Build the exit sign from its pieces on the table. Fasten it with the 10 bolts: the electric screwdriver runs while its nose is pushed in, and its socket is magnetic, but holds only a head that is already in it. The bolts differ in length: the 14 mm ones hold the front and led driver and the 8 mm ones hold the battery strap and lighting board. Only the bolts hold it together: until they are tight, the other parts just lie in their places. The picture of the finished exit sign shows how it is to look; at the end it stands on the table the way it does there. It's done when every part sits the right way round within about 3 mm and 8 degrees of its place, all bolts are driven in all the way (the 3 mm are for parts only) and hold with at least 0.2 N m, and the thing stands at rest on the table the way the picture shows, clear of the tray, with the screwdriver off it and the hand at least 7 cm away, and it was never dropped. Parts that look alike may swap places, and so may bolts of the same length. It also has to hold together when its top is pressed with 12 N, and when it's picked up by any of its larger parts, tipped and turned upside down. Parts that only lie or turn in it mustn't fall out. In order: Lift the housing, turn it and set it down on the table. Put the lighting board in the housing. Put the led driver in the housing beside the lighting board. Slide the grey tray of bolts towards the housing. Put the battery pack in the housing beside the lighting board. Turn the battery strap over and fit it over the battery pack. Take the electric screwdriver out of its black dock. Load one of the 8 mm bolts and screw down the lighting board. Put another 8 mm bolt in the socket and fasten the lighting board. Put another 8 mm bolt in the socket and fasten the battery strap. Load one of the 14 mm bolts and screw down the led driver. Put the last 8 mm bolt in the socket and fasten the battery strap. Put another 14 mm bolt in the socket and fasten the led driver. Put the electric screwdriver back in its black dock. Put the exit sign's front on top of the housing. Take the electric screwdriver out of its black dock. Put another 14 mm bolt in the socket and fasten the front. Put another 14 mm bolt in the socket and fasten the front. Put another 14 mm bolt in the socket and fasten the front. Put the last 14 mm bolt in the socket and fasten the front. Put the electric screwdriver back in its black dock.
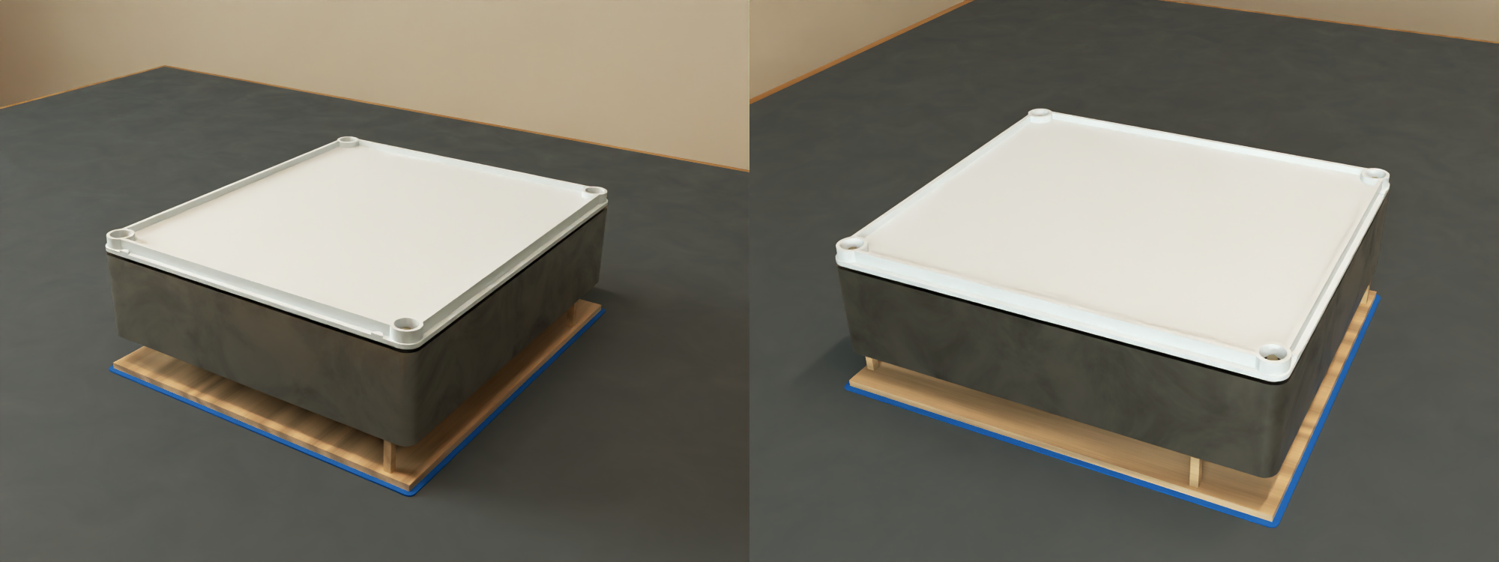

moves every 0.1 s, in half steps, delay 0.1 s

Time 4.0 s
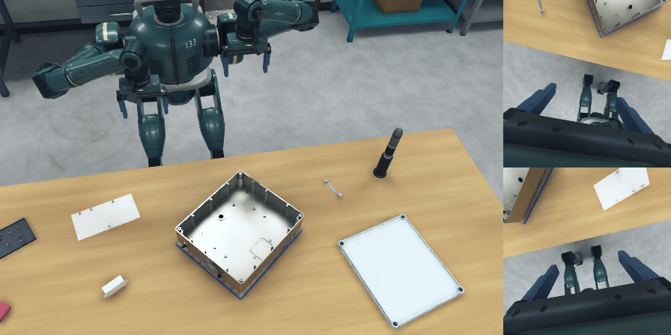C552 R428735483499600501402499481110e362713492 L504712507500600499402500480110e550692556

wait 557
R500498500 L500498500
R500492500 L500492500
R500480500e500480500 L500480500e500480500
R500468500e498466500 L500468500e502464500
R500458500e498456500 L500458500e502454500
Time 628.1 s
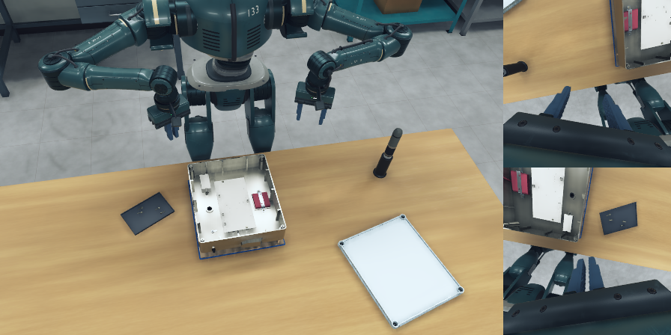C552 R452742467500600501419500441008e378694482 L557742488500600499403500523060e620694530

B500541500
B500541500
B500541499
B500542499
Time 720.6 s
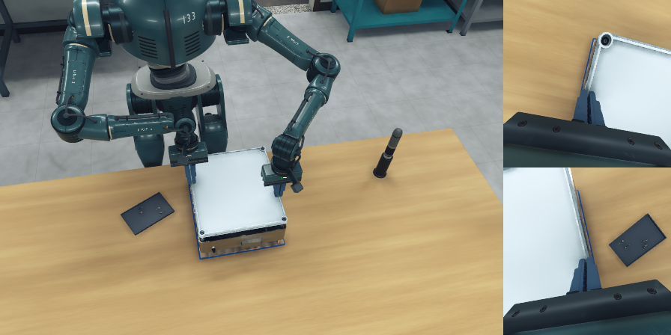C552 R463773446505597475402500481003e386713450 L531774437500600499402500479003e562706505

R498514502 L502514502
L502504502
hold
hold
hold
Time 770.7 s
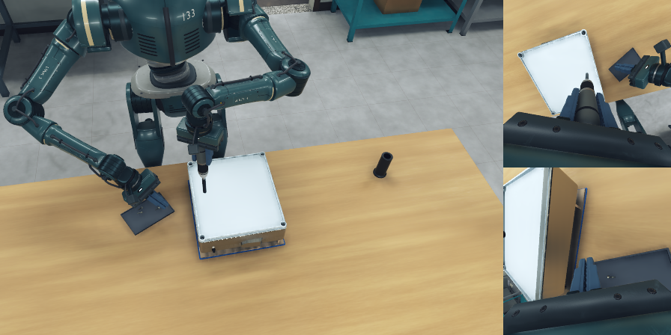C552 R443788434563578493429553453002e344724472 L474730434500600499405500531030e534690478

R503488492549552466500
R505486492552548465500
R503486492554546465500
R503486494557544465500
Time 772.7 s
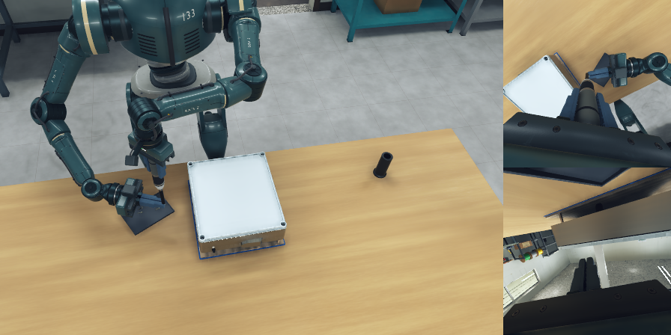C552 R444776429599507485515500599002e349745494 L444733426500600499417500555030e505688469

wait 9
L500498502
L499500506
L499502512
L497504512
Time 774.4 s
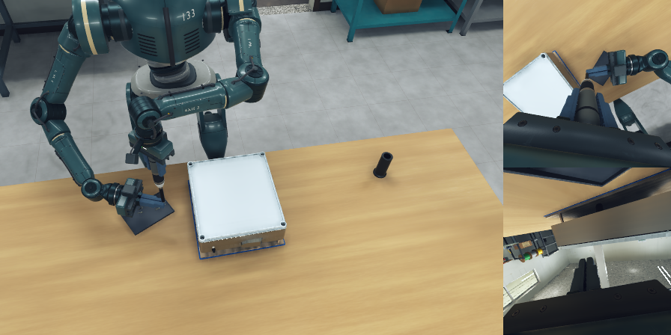C552 R444776429599507485515500599002e348745494 L443734428500600499416500555030e506689470

hold
L500498502
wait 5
L500500500
L498504502
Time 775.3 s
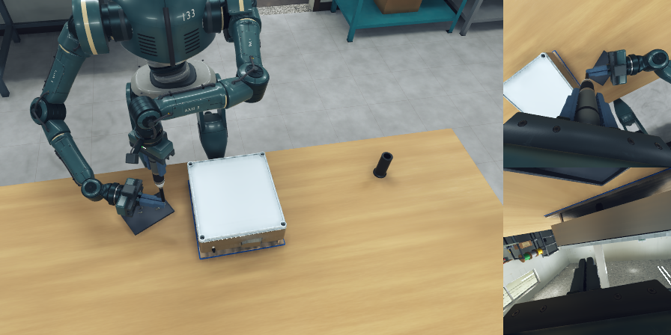C552 R444776429599507485515500599002e348745494 L443734428500600499416500555030e506689470

L498504502500476500500
L498502502500438500500
L500500500500412500500
R502498500 L500500500500406502500e500502500
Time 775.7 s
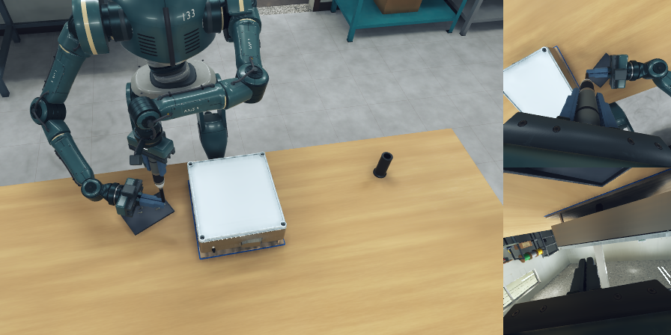C552 R444776429599507485515500599002e348745494 L443735428500600499407501537030e506690470

L500500500500406502500
L500500500500406502500
L500500500500404502500
L498496500500404502500e500504500
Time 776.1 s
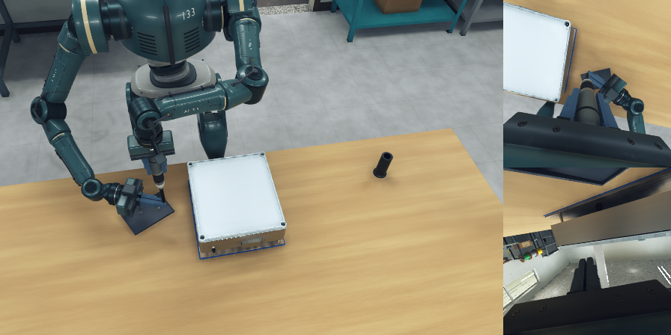C552 R444776429599507485515500599002e349745494 L444735428501600499405500469030e506691470

L498496502500404500500
L498496502500406502500
L500498502500430502500
L500498500500466502500
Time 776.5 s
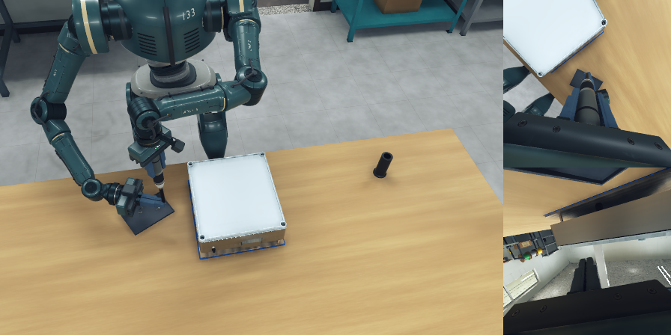C552 R444776429599506485515500599002e349745494 L444735429501600499447500415030e505693470

hold
hold
hold
hold
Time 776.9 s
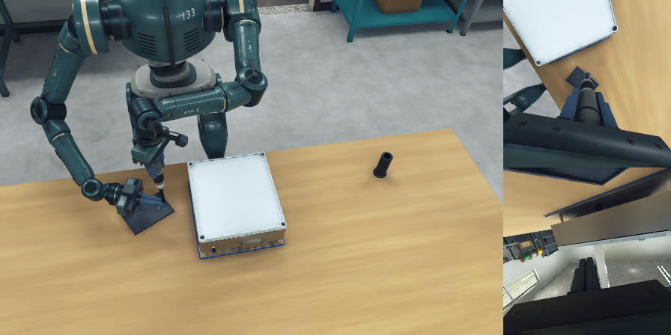C552 R444776429599507485515500599001e349745494 L444735429501600499461499408030e505693470

hold
hold
hold
hold
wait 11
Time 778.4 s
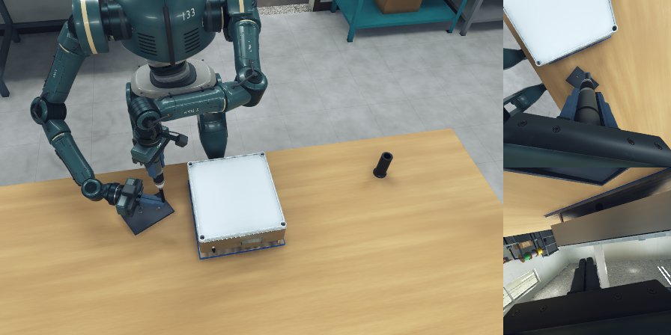C552 R444776429599507485515500599001e349745494 L444735429501600499460500408030e505693470

hold
R500500500500500500514 L500498500500500502500
R500500500500500500508
hold
hold
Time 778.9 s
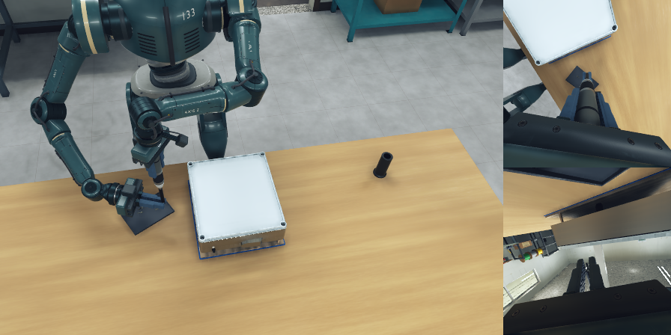C552 R444776429599507485515500599008e349745494 L444735429500600499460499408030e506693470

hold
hold
R494500501 L504492500500502500500
R478498504e489504513 L510478499500506500500
R467502507497498512500 L531474495500516500500e524480500
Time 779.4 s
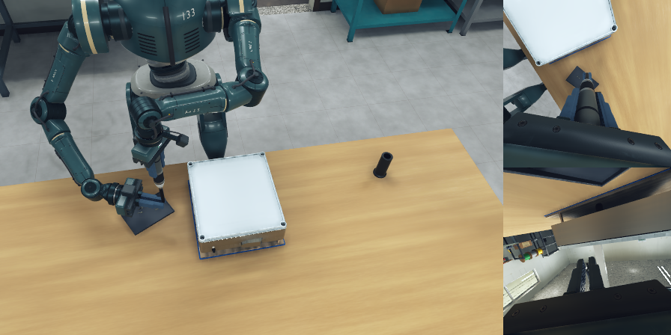C552 R444776429599507485515500599008e349745494 L444735429500600499460499408030e506693470

R471514513491494533500e454466494 L565486490500530498500
R482522516487490555500 L592498486500540500500
R492530517486488567500 L602502485500544500500
R493530515483488571500 L600498485500546500500
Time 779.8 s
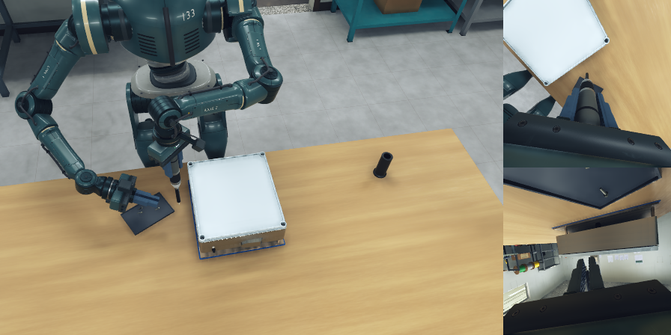C552 R438779432594534489508510599008e340738492 L459732426500600499439499420030e515691471

R490528517486486569500 L594498487500546498500
R488526519488482567500e510446437 L592496486500544498500
R488528519491480570500 L594498485500546500500
R486528517493478572500 L598498483500548500500e554490525
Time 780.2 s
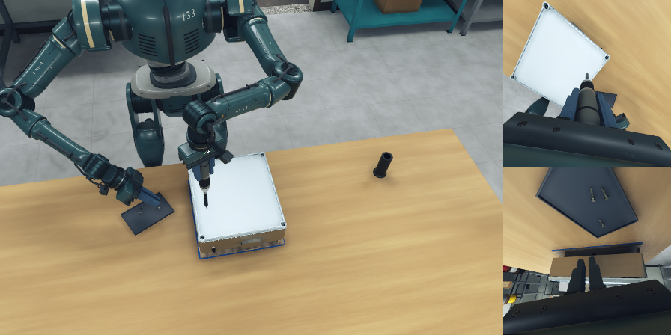C552 R437784436572569492492520598008e337722477 L477732423501600499419500441030e529692476

R485524515495474572500 L600498481500548500500
R482524516497472572500 L602496481500546500500
R484526517500474568500 L602498481500546498500
R487530515501478556500 L600498483500548498500
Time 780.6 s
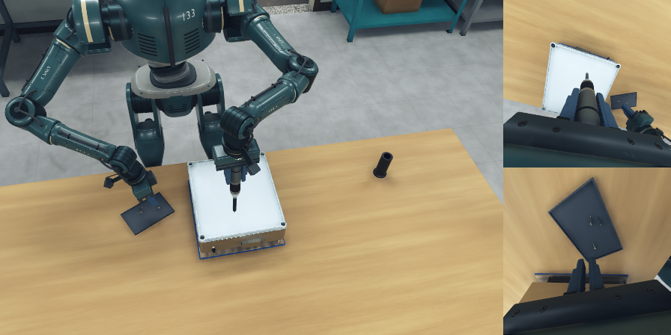C552 R433790439523597499462510592008e350720465 L500732419500600499403500476030e540690481

R493538511503484534500 L600498483500548500500
R497540508502492516500 L600496483500548500500
R500524504 L600496483500548500500e521486516
L592502486500544498500
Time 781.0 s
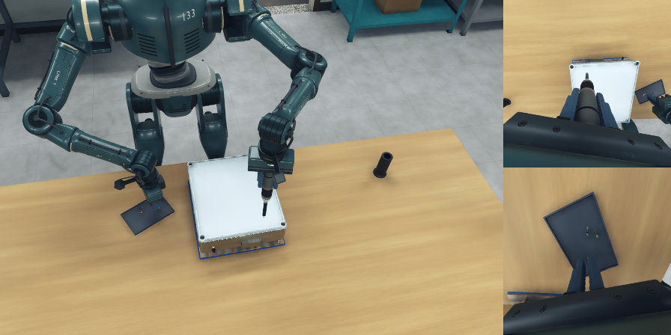C552 R431797441500600501453499588008e362722460 L522732415500600499401500511030e546689485

L567514488500530498500
L537522491500518500500
L513514495500510500500
R500500500
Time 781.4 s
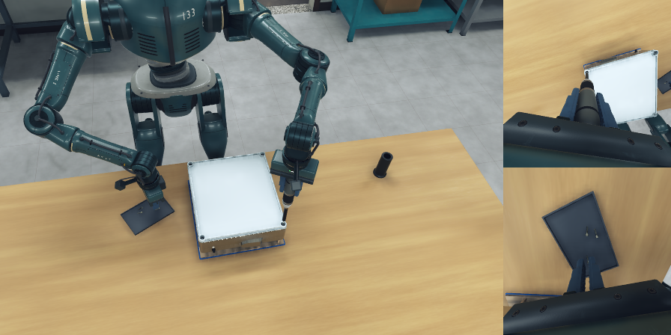C552 R432798441501600501453499588008e362722460 L534735413500600500405500531030e548688487

hold
hold
L500498500
hold
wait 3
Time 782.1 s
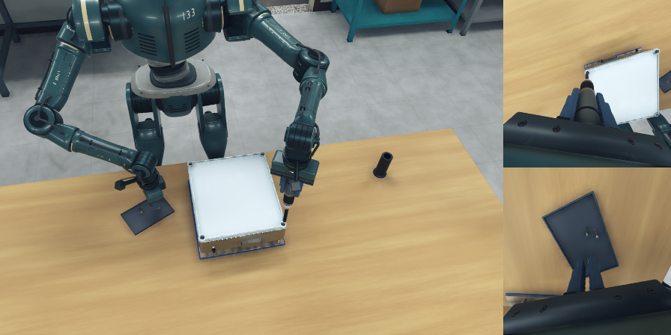C552 R432798441501600501453499588008e362722460 L534735413500600499405500531030e548689487

hold
hold
hold
hold
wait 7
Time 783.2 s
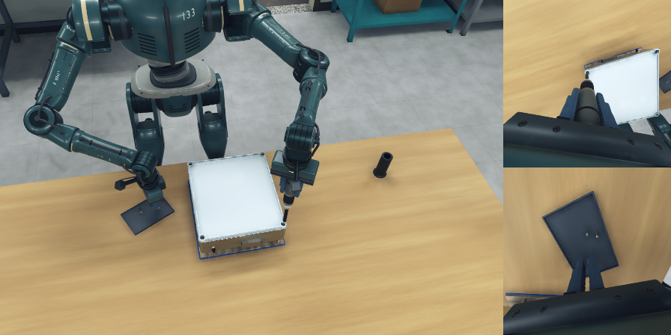C552 R432797441501600501453499588008e362722460 L534735413500600500405500531030e548689487

hold
hold
hold
hold
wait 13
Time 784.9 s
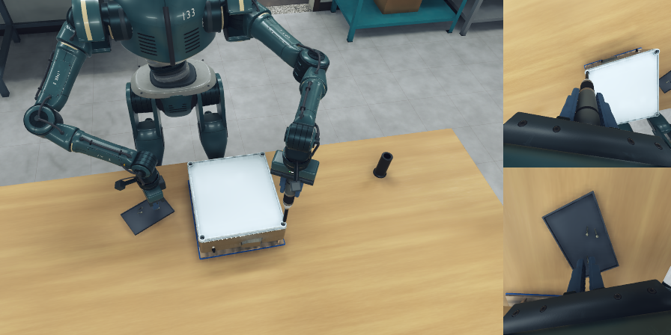C552 R432797441501600501453499588008e362722460 L534735413500600500405500531030e548689487

hold
hold
hold
hold
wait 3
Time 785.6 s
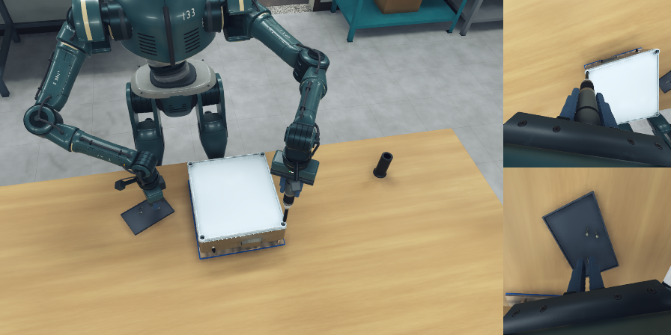C552 R432798441501600501453499588008e362722460 L534735413500600500405500531030e548689487

hold
hold
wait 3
L498504502
L496512502
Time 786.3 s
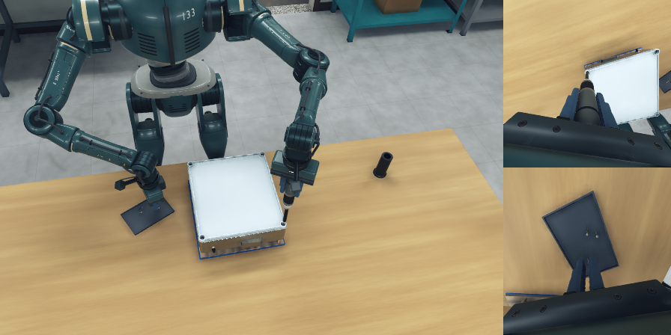C552 R432797441501600501453499588008e362722460 L534735413500600499405500531030e548689487

L498512502
L498508500
L500506500
L498506500
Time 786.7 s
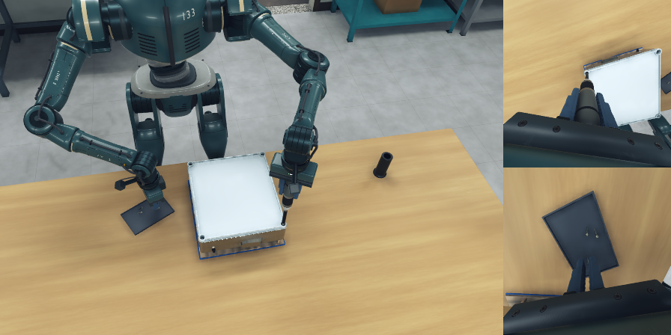C552 R432797441501600501453499588008e362722460 L533738413500600499405500531030e548690487

hold
hold
hold
L500498502
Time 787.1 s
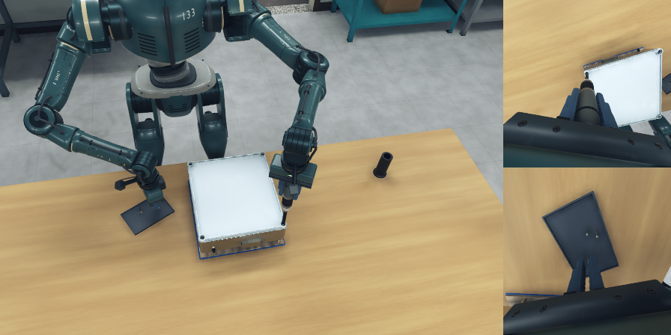C552 R432798441501600501453499588008e362722460 L533739413500600500405500531030e548690487

hold
hold
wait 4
L498500500
L498504500
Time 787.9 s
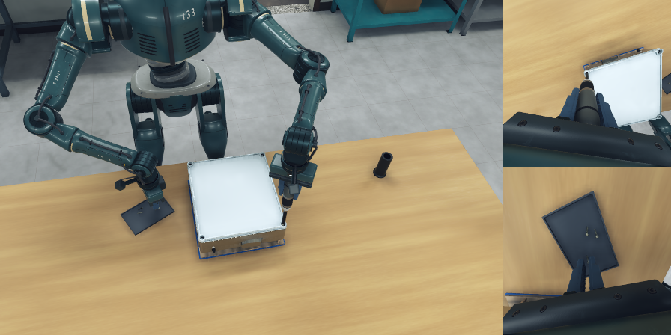C552 R432797441501600501453499588008e362722460 L534739413500600499405500531030e548691487

L500506500
L500506500
hold
hold
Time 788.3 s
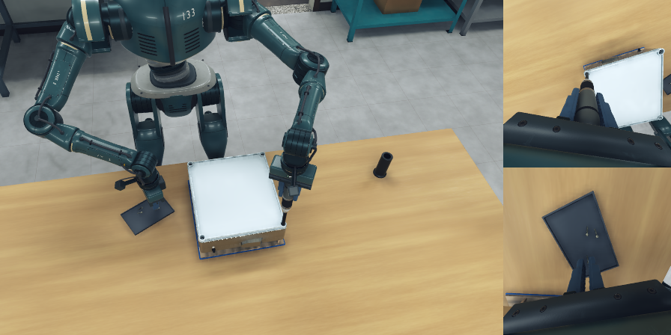C552 R432798441501600501453499588008e362722460 L534740413500600500405500531030e548691487

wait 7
L498500502
hold
L500500500
L500500500500500502500
hold
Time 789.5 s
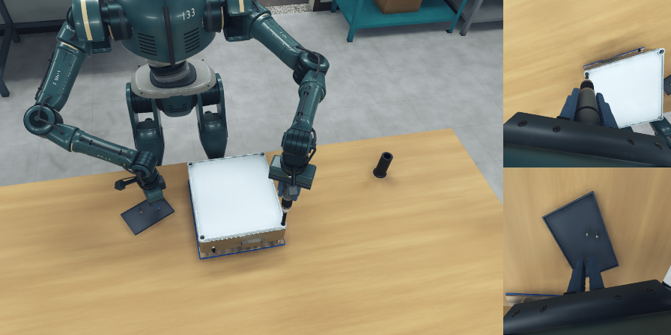C552 R432797441501600501453500588008e362722460 L533740413501600499405501531030e548691487

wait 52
L500502500
L500506500
L500508500
L500510500
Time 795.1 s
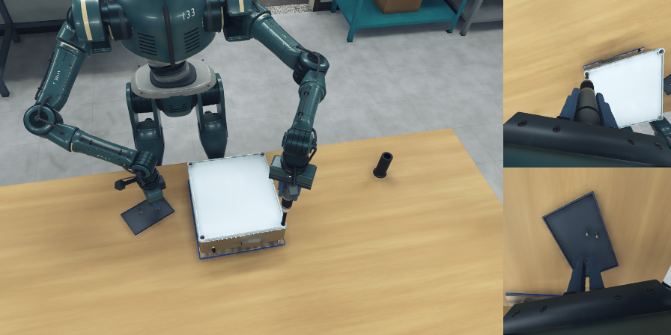C552 R432797441501600501453500588008e362722460 L533740413500600499405501531030e548691487

hold
L500510500
hold
hold
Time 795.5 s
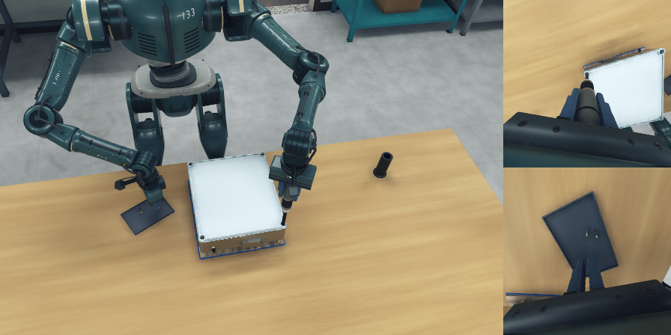C552 R432797441501600501453500588008e362722460 L534741413500600499405501531030e548692487

L498510500
hold
L500510500
L500510500
